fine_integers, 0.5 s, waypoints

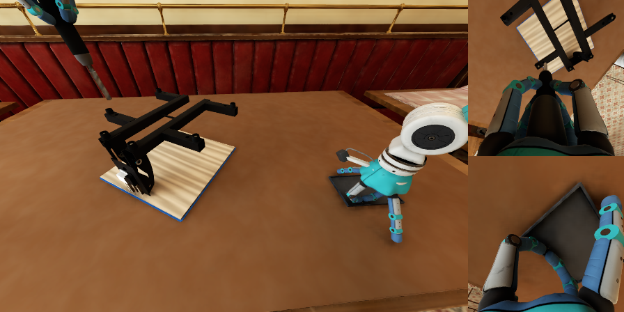R 441 -254 766, 0 0 -100, 31 -95 0, 4, tips 0 -10 110, 93 0 111, 0 8 109, -95 0 110. L 469 415 1118, 1 -10 -100, -2 -100 9, 22, tips 0 17 122, 18 0 123, 0 -18 122, -18 0 123. Base. Head 12 42. Camera 158 17 1118, 73 16 -67, 21 -98 0
44062,-25352,76640,31016,4962,-56,398,0,-950,10967,9281,0,11106,0,788,10899,-9496,0,10957,46914,41533,111767,30461,-307,199,2197,0,1695,12233,1756,0,12272,0,-1841,12215,-1764,0,12285,0,0,0,2106,7329

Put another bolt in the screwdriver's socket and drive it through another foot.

44071,-25315,75937,31015,4924,-26,150,0,-631,11120,9622,0,10799,0,592,11113,-9661,0,10877,43543,33158,111596,27063,-282,182,698,0,-1211,10130,-2443,-300,8672,0,2159,8812,2363,-300,8729,-2,1,0,2129,7317
